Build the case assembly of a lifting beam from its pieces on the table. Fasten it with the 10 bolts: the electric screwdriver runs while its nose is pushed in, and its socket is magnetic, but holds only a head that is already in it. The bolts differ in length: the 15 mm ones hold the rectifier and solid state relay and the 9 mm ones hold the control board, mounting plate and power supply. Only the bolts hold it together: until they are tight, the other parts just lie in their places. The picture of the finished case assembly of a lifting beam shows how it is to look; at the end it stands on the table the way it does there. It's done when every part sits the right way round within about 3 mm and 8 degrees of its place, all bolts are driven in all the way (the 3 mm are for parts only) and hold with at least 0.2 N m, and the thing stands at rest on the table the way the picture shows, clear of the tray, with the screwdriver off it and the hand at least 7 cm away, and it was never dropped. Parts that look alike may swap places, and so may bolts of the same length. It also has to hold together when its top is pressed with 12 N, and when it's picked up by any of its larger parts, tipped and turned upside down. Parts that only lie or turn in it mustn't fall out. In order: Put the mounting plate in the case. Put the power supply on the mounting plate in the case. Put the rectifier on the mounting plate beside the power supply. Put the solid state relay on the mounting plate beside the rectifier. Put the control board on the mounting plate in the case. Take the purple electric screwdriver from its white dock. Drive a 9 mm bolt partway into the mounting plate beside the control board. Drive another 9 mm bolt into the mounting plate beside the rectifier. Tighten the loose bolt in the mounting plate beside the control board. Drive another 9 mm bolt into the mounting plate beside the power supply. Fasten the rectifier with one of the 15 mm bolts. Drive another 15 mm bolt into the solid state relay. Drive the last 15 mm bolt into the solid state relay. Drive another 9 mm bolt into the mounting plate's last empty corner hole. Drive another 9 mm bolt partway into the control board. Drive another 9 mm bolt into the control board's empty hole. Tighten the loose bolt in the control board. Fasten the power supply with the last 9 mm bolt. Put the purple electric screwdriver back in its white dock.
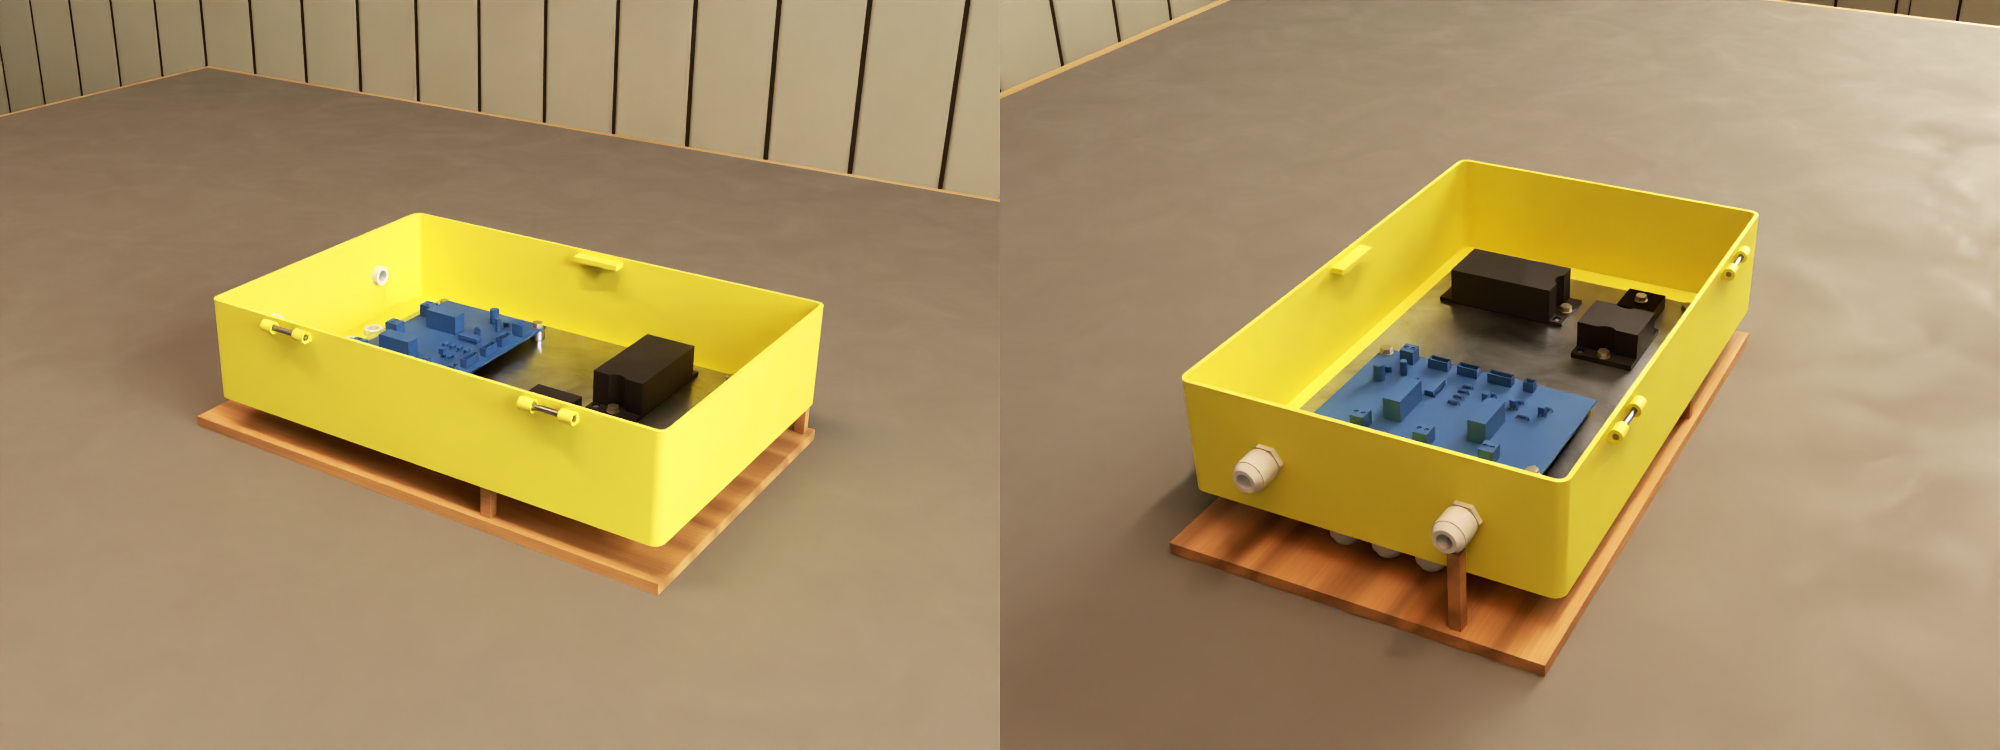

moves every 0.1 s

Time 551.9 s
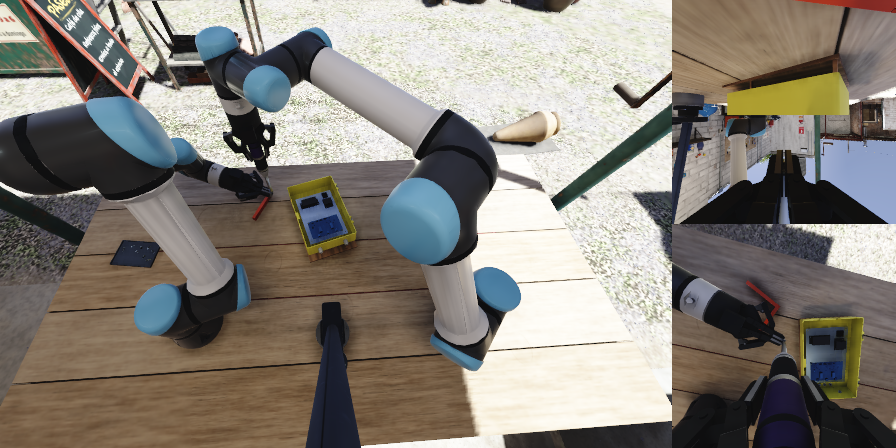C560 R443635385500600500596500529044 L440680386594523476524500597002

hold
hold
hold
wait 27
R500500500500497500500
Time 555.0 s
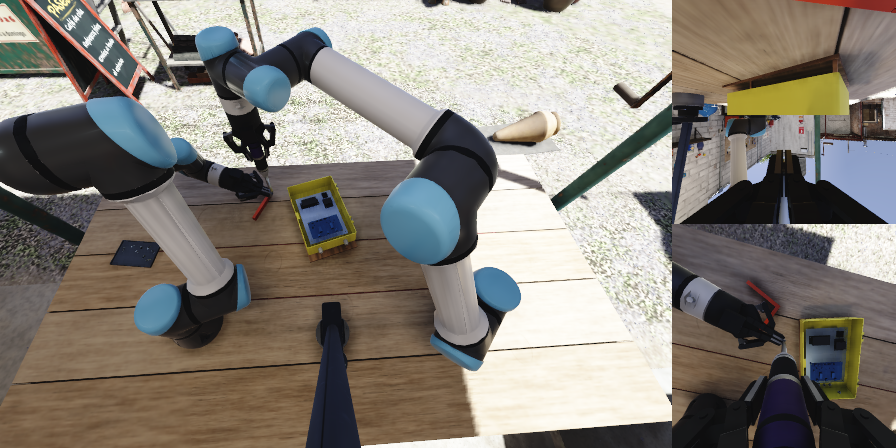C560 R443635385500600500595500530044 L440680386594523476524500597002

R499500500500490500500
R499500500500484500500
R499500500500481501500
R500500500500481501500
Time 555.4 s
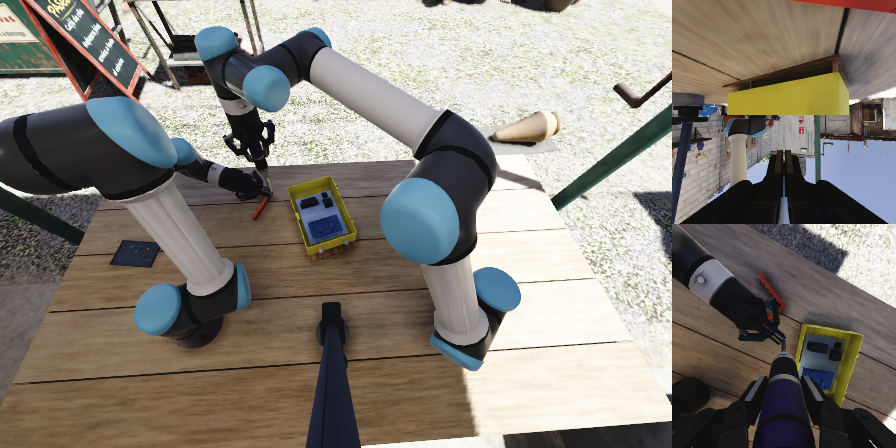C560 R443635385500600500585500552044 L440680386594523476524500597002

R500500500500481501500
R500500500500481500500
R499500500500482500500
R500500500500482500500
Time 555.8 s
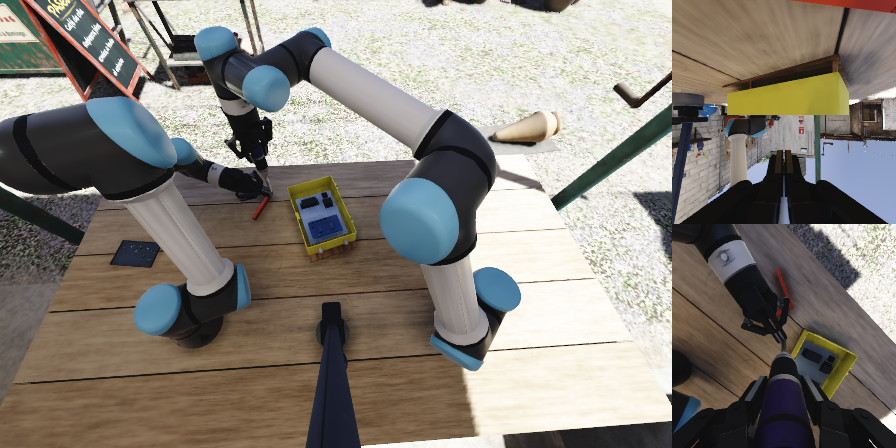C560 R443635385501600500567499574044 L440680386594523476524500597002

R500500500500481501500
R500500500500481501500
R499500500500481500500
R499499500500481500500
